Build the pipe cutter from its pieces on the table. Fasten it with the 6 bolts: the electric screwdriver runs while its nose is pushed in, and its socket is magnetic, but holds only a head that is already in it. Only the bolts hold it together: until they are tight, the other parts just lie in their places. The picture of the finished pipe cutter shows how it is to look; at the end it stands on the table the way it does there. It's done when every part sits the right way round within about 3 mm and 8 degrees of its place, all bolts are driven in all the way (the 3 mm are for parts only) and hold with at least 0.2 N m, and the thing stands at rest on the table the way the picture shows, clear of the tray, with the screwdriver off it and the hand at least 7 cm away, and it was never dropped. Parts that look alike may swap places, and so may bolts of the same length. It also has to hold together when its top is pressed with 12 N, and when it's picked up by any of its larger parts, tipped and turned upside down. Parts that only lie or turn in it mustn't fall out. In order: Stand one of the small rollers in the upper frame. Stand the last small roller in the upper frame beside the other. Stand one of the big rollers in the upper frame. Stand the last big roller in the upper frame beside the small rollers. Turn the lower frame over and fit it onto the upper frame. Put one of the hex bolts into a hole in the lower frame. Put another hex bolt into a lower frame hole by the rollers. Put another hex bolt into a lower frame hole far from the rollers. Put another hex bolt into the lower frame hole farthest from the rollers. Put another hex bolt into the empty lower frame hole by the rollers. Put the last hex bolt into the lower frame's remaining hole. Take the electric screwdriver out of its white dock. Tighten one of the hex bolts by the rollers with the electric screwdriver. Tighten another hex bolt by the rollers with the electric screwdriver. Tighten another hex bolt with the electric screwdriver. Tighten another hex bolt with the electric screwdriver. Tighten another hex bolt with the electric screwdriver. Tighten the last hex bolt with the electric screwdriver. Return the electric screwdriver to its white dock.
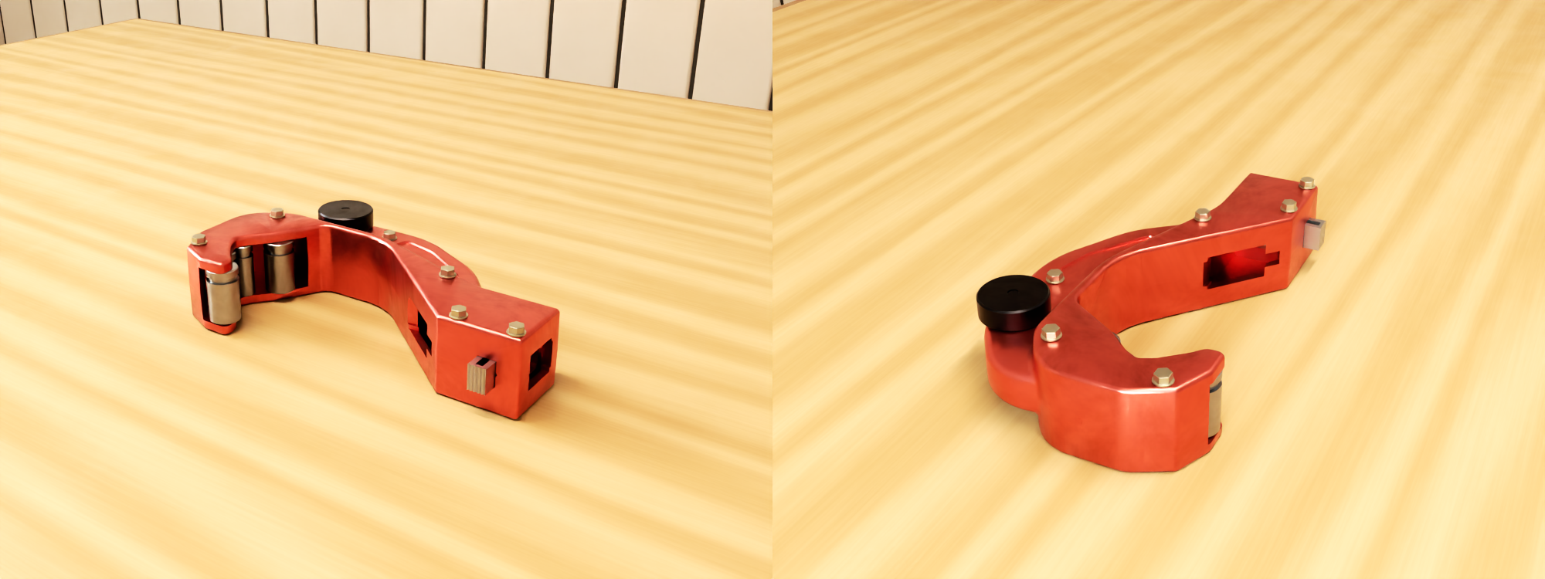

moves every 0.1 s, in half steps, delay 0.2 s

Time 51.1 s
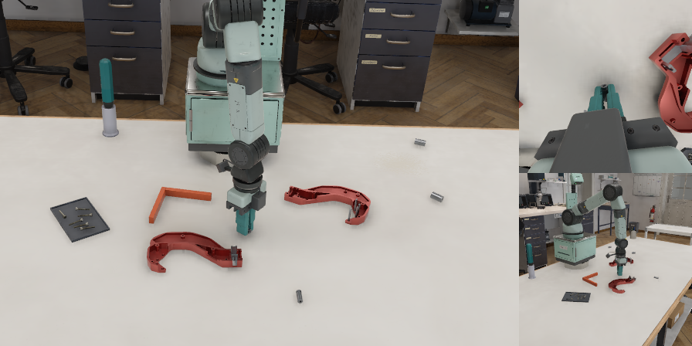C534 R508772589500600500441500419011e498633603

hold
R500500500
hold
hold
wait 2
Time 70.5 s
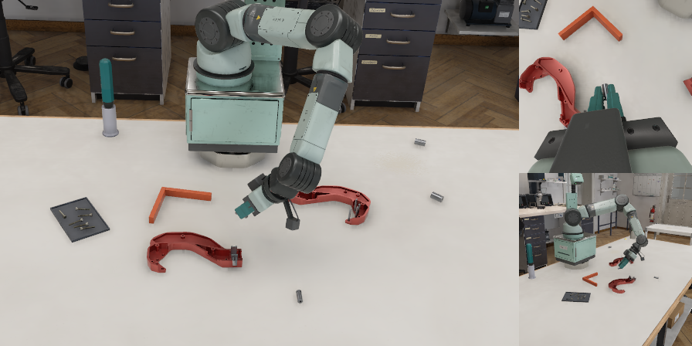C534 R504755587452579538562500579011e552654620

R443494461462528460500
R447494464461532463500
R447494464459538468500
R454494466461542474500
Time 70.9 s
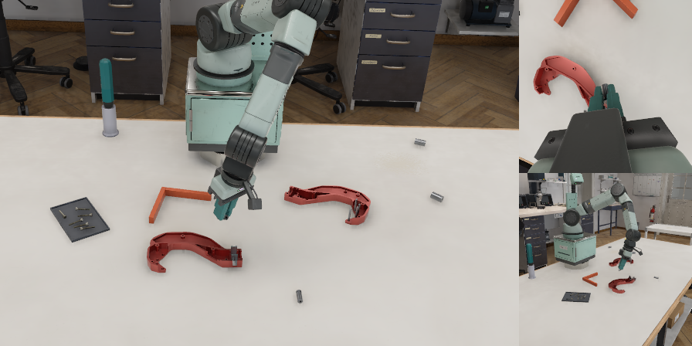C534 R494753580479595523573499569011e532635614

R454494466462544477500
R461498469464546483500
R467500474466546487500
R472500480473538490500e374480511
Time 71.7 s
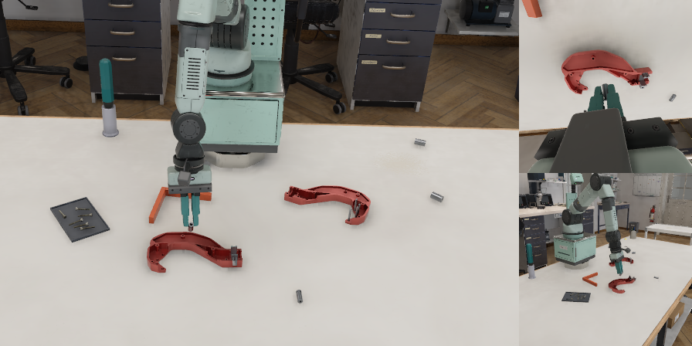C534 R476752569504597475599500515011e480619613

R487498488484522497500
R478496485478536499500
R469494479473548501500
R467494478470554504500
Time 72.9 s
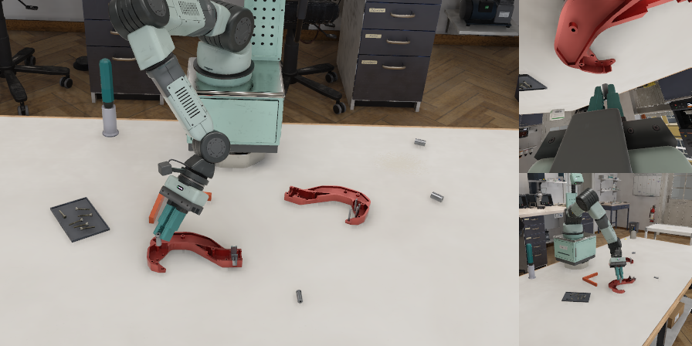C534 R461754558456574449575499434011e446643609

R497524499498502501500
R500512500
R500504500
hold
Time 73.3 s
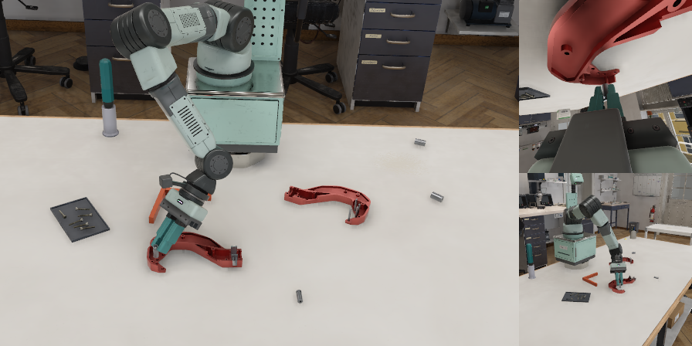C534 R459763557451571450571500429011e448652605

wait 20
R502502499
R502504499
R502508499
R500510500
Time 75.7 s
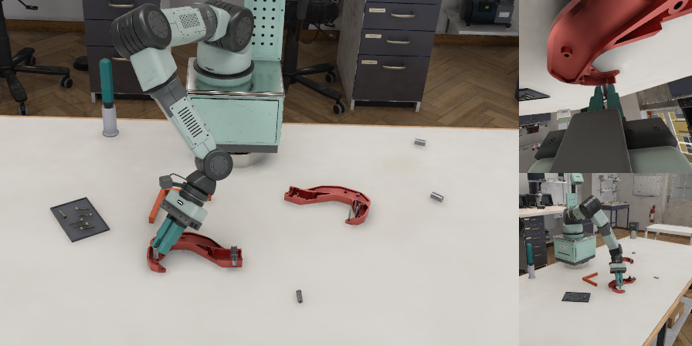C534 R459763557451571450571499429011e448653605

R500508500
R502506499
R502506499
R502508499
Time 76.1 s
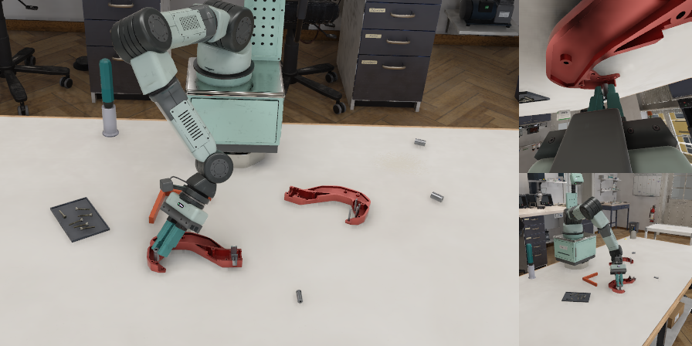C534 R459765557451571450571500429011e448655604

R501506502
R501504502
R500504500
hold
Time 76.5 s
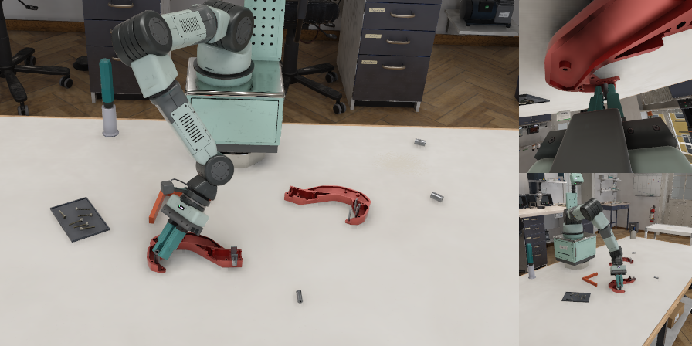C534 R460766557451571450571500429011e448656604

R500502500
hold
hold
R500502500
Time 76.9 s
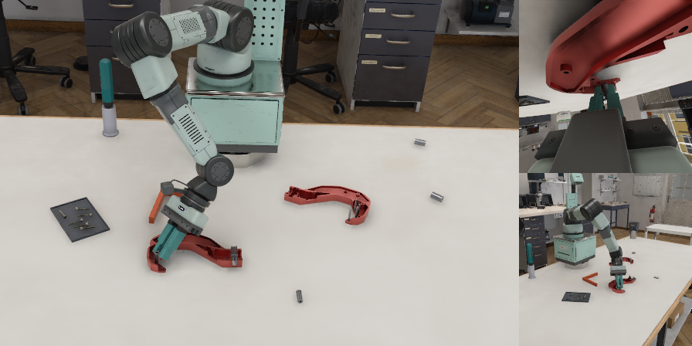C534 R460767557451571450571500429011e448656603

hold
R500502500
hold
hold
hold
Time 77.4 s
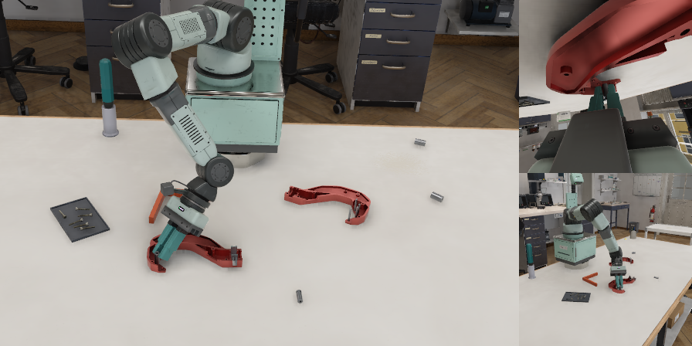C534 R460768557451571450571500429011e448657603

R500502500
hold
hold
R500500500
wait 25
R500500500500500500505
hold
hold
hold
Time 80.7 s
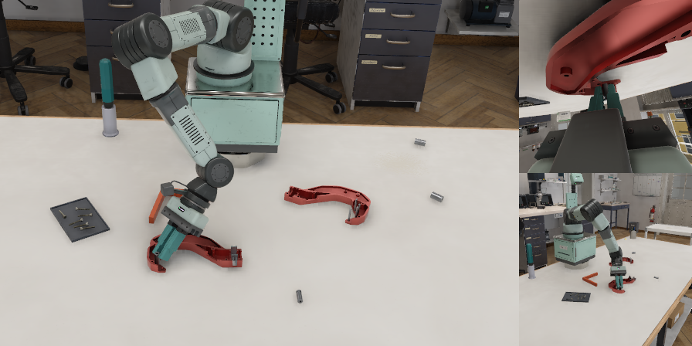C534 R460768557451571450571500429011e448657603

hold
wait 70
R500490500
R500478500
R499462498
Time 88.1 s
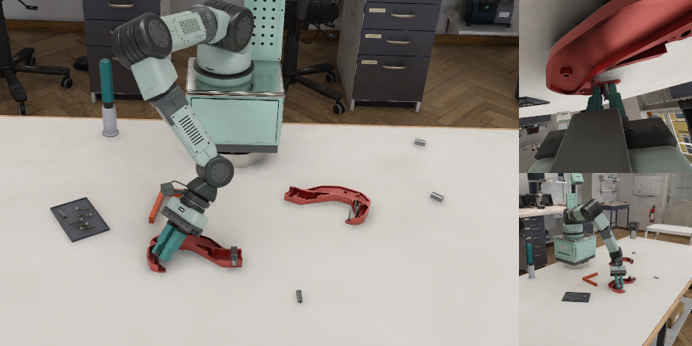C534 R460768557451571450571500429016e448657603

R501450497502500499500
R513444495507494495500
R531448491513486489500
R552462486524478483500
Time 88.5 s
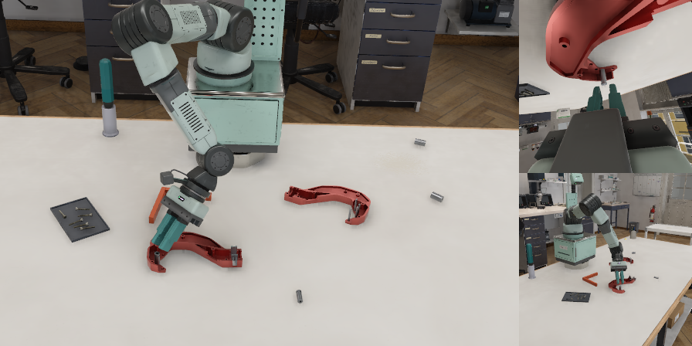C534 R460759557452572451571500430016e448650606

R572480481534470477500
R580492480540462475500e512472509
R578500480538458476504
R572502481536452481500
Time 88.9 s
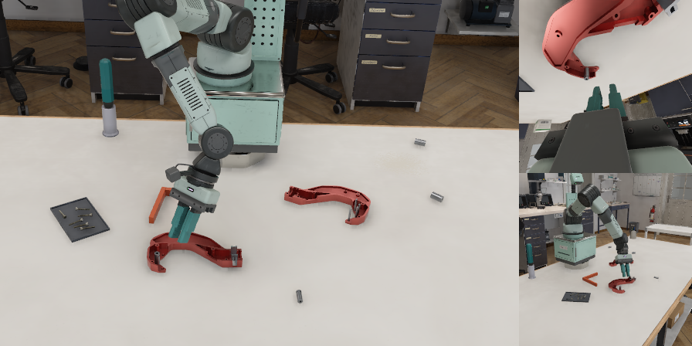C534 R473752553471587459583501445016e450638610

R568502482535448485500e493534486
R558504485533448492500
R555504487532444495500
R554502489529442498500
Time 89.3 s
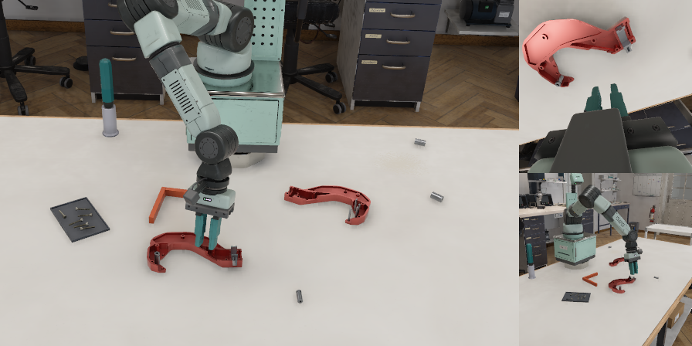C534 R488752549495597478597500478020e451639609

R550502491528440501500
R542502491525442504503
R538500493522442507500
R538500493519440510500
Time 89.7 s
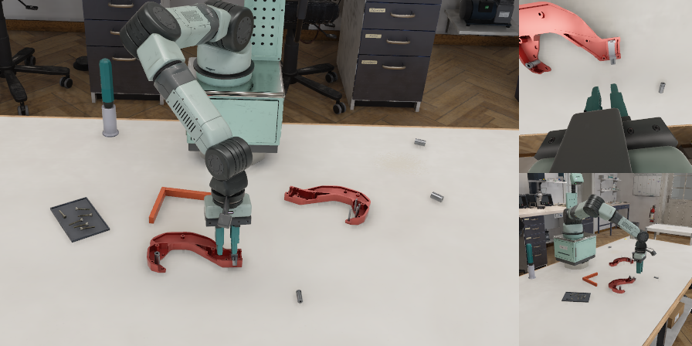C534 R499752546501600499598499521020e453652603

R537502491519440510500
R533502490517440511497
R528502490514440514500
R528502490512438515500
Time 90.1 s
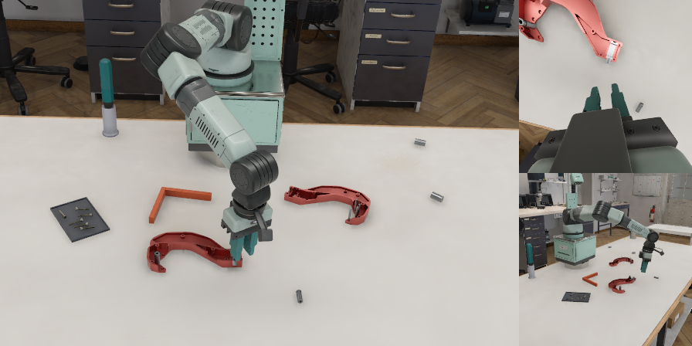C534 R507752545492599512580499561023e464660596

R528502490510438516503
R528502490507438514500
R529502492505438515500
R527500492504440516500
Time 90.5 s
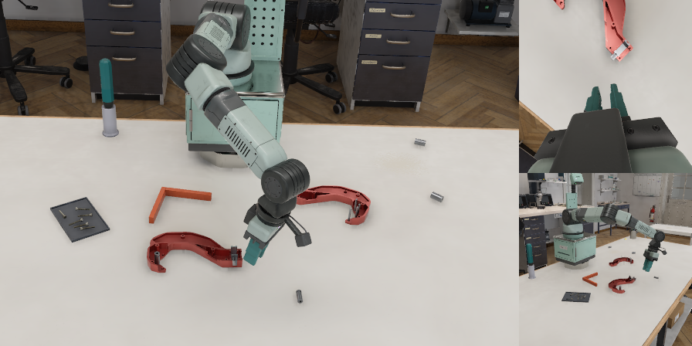C534 R513753543475596513544499590020e478664593

R527500492502440516497e533500499
R525500493499440515500
R525500493498440513500
R527498492497438514508
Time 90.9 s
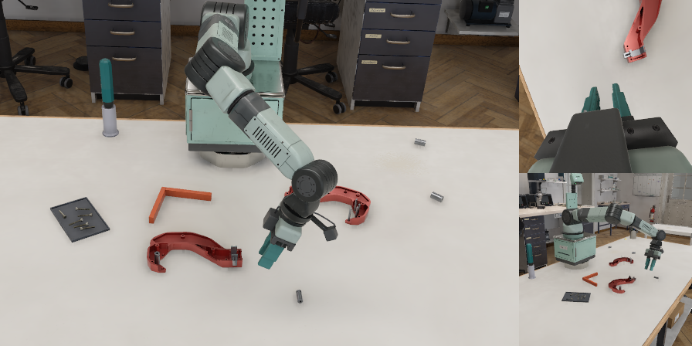C534 R519753541461592500500500600026e488665592

R524498491495438515500
R526500491494440513500
R528500490493440511500
R526500491491440510500
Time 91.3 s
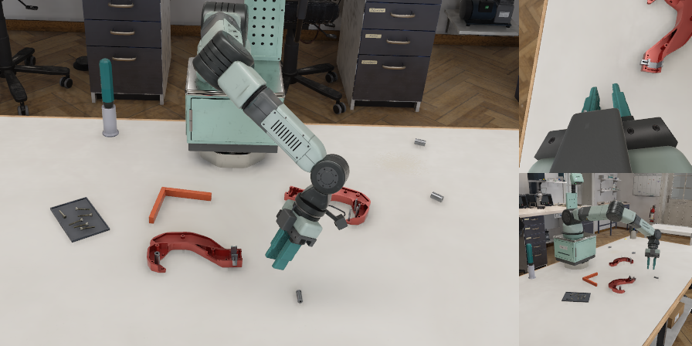C534 R524753539456588481460500591026e492661593

R526500491491438510500e491480503
R526500491488438508500
R525502493488438507503
R525502493487438505500
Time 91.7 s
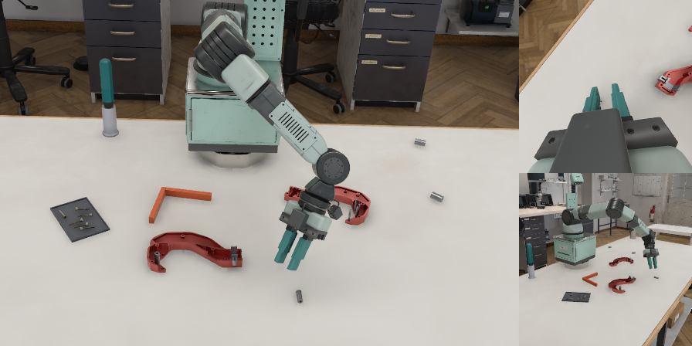C534 R530753537466582454419500559024e492657594

R525504493487440505500e474490503
R523508494488446502500
R519518493489454500500
R513530495491464499500
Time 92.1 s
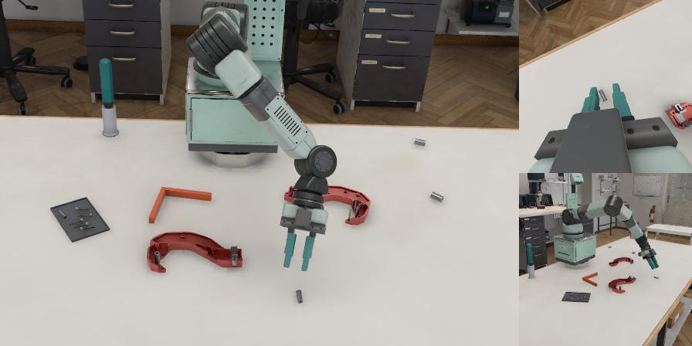C534 R536754535488575435402500518027e488653594

R508540499494474500500
R504536501497486499500
R502528499e494528494
R500516500
